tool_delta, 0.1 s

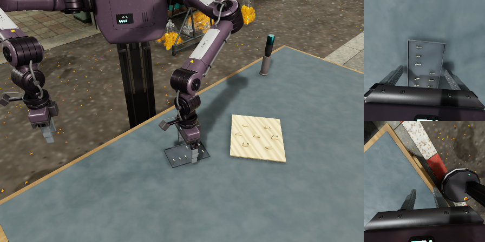R -426 617 686, 0 100 0, -23 0 97, 44. L 15 745 746, 0 100 0, -37 0 93, 110. Base. Camera 772, 0 64 77, 100 1 0

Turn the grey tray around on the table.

R500500500 L500500507 B500500500
